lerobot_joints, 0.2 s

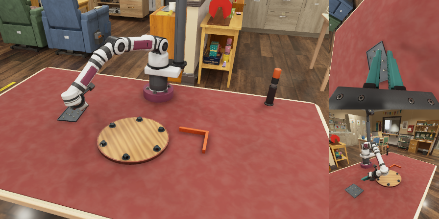R joints 21 70 55 -75 122 -23, 324 -265 87, -74 -30 -59, 21 74 -64, 12. Camera 1225 368 724, -81 -22 -54, -27 96 1
{"j1.pos": 20.8, "j2.pos": 69.7, "j3.pos": 55.0, "j4.pos": -75.3, "j5.pos": 121.5, "j6.pos": -23.4, "grip.pos": 15}

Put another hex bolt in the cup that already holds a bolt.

{"j1.pos": 21.5, "j2.pos": 70.5, "j3.pos": 55.7, "j4.pos": -78.7, "j5.pos": 122.4, "j6.pos": -32.9, "grip.pos": 15}
